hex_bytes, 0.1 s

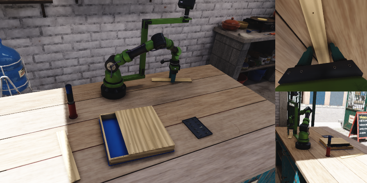R 297 734 1326, 0 100 0, -6 0 100, 60. Camera 751, 3 55 84, 100 -5 0

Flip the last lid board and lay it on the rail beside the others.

8008008008008008005DC
